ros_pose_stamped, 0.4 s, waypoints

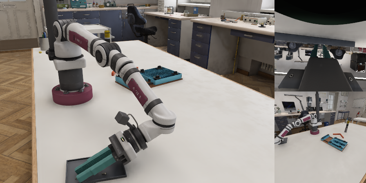R -56 -521 778, -91 1 -40, -1 -100 0, 17. Camera -107 -1009 1186, 35 86 -38, 93 -38 0
pose: {position: {x: -0.0558, y: -0.5209, z: 0.7783}, orientation: {x: -0.838, y: 0.004, z: 0.546, w: 0.003}}
gripper: {position: 0.0172}

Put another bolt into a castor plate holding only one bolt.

pose: {position: {x: -0.0565, y: -0.5209, z: 0.7752}, orientation: {x: -0.838, y: 0.004, z: 0.546, w: 0.002}}
gripper: {position: 0.0083}
